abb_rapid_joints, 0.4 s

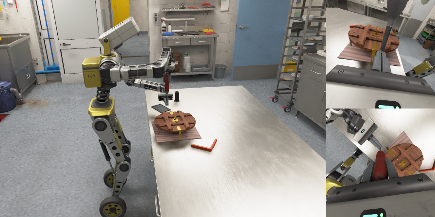R joints 92 6 -82 82 90 -99 16, 436 37 297, 0 0 -100, 87 -50 0, 31. L joints 23 28 -36 76 -65 66 -92, 436 48 112, 0 -97 -22, -100 0 0, 2. Torso joints 457. Base. Camera 214 -1779 926, 10 90 -42, 99 -11 -1
T_ROB_R: MoveAbsJ [91.5,6.2,-81.6,82.1,90.2,-98.5,15.8], vmax, fine, tool0;
T_ROB_R: g_MoveTo 30.8;
T_ROB_L: MoveAbsJ [23.2,27.9,-35.7,76.4,-65.3,66.1,-92.1], vmax, fine, tool0;
T_ROB_L: g_MoveTo 1.7;
Set_torso [457.3];
Set_base [0.0,0.0,0.0];

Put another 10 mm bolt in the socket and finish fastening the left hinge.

T_ROB_R: MoveAbsJ [91.0,6.3,-82.3,82.2,89.9,-97.7,15.8], vmax, fine, tool0;
T_ROB_R: g_MoveTo 0.0;
T_ROB_L: MoveAbsJ [23.2,28.0,-35.5,76.7,-65.4,66.1,-91.8], vmax, fine, tool0;
T_ROB_L: g_MoveTo 0.0;
Set_torso [456.1];
